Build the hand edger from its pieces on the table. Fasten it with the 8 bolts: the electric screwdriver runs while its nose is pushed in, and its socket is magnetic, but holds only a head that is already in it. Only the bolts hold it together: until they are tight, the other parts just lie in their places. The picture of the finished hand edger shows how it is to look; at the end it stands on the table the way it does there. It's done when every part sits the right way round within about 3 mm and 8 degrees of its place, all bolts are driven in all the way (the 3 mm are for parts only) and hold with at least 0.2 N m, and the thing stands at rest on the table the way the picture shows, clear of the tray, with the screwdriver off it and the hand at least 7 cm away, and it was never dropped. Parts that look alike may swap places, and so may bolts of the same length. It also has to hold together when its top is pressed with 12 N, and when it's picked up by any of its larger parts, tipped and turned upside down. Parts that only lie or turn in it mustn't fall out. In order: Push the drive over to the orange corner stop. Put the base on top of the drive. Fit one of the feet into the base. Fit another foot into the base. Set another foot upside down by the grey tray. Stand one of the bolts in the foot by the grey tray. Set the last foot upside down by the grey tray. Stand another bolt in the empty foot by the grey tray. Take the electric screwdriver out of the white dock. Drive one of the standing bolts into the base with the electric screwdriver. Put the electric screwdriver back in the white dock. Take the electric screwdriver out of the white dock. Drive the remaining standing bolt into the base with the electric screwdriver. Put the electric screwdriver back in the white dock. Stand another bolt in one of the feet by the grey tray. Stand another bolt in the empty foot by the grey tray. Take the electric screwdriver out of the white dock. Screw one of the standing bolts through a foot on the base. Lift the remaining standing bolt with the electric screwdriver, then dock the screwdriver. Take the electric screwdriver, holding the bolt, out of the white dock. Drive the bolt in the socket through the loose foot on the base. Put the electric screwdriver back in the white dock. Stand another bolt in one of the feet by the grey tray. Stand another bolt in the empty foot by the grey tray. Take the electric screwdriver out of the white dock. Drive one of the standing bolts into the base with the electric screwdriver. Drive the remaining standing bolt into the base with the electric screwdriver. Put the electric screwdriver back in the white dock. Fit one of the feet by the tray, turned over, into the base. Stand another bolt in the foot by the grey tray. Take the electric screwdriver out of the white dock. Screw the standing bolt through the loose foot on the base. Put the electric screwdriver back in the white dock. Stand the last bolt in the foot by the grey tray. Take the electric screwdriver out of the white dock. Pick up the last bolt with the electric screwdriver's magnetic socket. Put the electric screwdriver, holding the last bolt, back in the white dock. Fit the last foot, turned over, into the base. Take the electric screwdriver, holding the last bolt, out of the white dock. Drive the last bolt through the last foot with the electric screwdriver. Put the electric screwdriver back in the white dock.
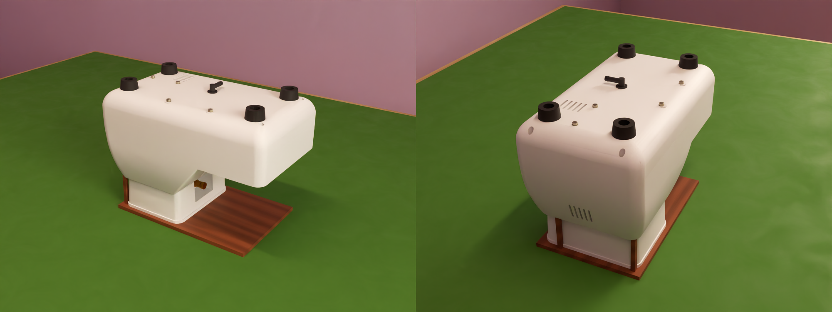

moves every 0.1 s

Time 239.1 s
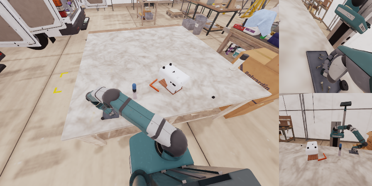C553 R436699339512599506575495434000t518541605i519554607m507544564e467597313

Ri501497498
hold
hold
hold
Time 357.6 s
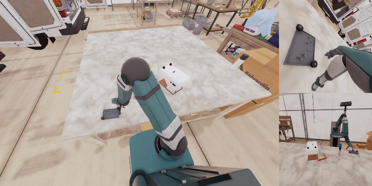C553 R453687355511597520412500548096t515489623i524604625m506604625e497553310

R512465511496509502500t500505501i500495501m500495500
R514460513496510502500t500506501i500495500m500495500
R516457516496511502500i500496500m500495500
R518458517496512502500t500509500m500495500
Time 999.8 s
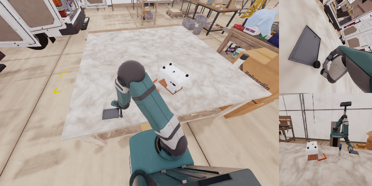C553 R451691354510593535406498533000t518541605i520553607m507545563e493557311

R499502498513487497500
R499502498513487497500
R499501498513488497500
R500502498513488497500
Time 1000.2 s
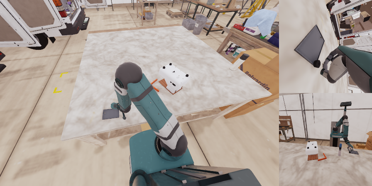C553 R450691354506585552401498516000t518541605i520553607m507545563e490559312

R500503498514488496500
R499503498514488496500
R500502498514489497500
R500502498515490499500
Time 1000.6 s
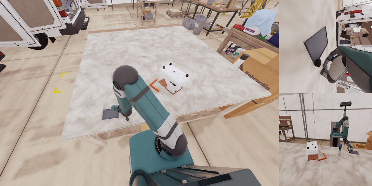C553 R450692354499571571400503496000t518541605i520553607m507545563e487563313

R500503498516491499500
R500503498516492500500
R501502497516492500500
R501502498516493500500
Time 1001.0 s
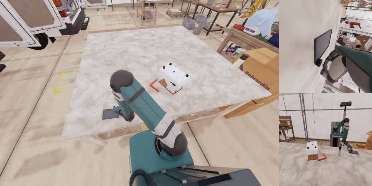C553 R449692353490552585401506484000t518541605i520553607m507545563e482571316

R500502499515494500500
R500502500512496500500
R501502500508498500500
hold
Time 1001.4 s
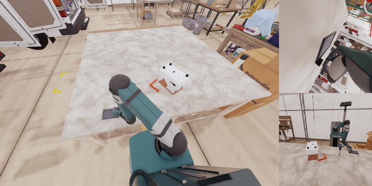C553 R449692353484537591403509479000t518541605i520553607m507545563e479579318

R500500500
R500500500500500500500
Ri500497499
hold
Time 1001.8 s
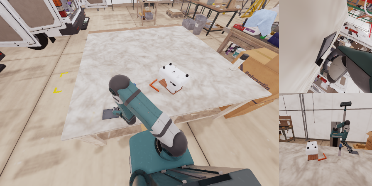C553 R449692353484536592403510479000t518541605i519553607m507545563e478579318

hold
hold
hold
hold
hold
hold
hold
hold
hold
hold
hold
hold
hold
hold
R500500499
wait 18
R500501500
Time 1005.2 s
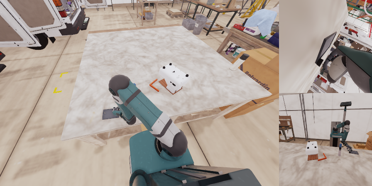C553 R449692353484536592403510479000t518541606i519553607m507545563e478579318

R500502500
R500503500
R500503500
R500501500
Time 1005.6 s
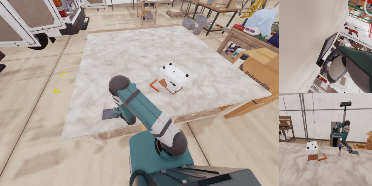C553 R449693353484536592403510479000t518541606i519553607m507545563e478580318

hold
hold
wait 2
R500500500t500503498
R500501500
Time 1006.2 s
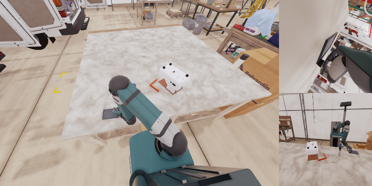C553 R449694353484536592403510479000t518541606i519553607m507545563e478580318

hold
hold
hold
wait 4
Rt500501499i500499499
